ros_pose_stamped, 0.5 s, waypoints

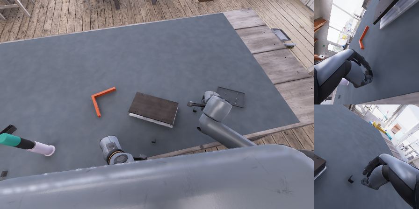R 400 -273 56, 0 0 -100, 87 -48 0, 10, tips 17 34 124, 25 60 124, 6 60 124, -13 40 67. L 256 184 28, -2 40 -92, -95 -29 -11, 8, tips 16 -29 123, 25 -61 125, 6 -45 65, -13 -42 58. Base. Camera 113 -8 693, 45 -6 -89, -13 -99 0
right_pose: {position: {x: 0.3998, y: -0.2729, z: 0.0556}, orientation: {x: -0.862, y: -0.508, z: -0.001, w: 0.001}}
right_gripper: {position: 0.0100}
right_thumb: {thumb_x: 0.0167, thumb_y: 0.0337, thumb_z: 0.1239}
right_index: {index_x: 0.0247, index_y: 0.0601, index_z: 0.1244}
right_middle: {middle_x: 0.0056, middle_y: 0.0603, middle_z: 0.1243}
right_ring: {ring_x: -0.0131, ring_y: 0.0403, ring_z: 0.0669}
left_pose: {position: {x: 0.2564, y: 0.1839, z: 0.0282}, orientation: {x: -0.794, y: 0.572, z: 0.126, w: 0.161}}
left_gripper: {position: 0.0076}
left_thumb: {thumb_x: 0.0164, thumb_y: -0.0287, thumb_z: 0.1231}
left_index: {index_x: 0.0248, index_y: -0.0609, index_z: 0.1247}
left_middle: {middle_x: 0.0056, middle_y: -0.0447, middle_z: 0.0649}
left_ring: {ring_x: -0.0134, ring_y: -0.0419, ring_z: 0.0579}
base: {forward: 0.0000, left: 0.0000, turn_left: 0.000}

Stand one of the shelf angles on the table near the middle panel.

right_pose: {position: {x: 0.3999, y: -0.2728, z: 0.0556}, orientation: {x: -0.862, y: -0.508, z: -0.001, w: 0.001}}
right_gripper: {position: 0.0097}
right_thumb: {thumb_x: 0.0168, thumb_y: 0.0340, thumb_z: 0.1233}
right_index: {index_x: 0.0251, index_y: 0.0597, index_z: 0.1247}
right_middle: {middle_x: 0.0056, middle_y: 0.0604, middle_z: 0.1251}
right_ring: {ring_x: -0.0132, ring_y: 0.0402, ring_z: 0.0670}
left_pose: {position: {x: 0.2568, y: 0.1819, z: 0.0248}, orientation: {x: -0.719, y: 0.596, z: 0.212, w: 0.288}}
left_gripper: {position: 0.0000}
left_thumb: {thumb_x: 0.0177, thumb_y: -0.0350, thumb_z: 0.1215}
left_index: {index_x: 0.0248, index_y: -0.0541, index_z: 0.1227}
left_middle: {middle_x: 0.0056, middle_y: -0.0447, middle_z: 0.0648}
left_ring: {ring_x: -0.0133, ring_y: -0.0419, ring_z: 0.0578}
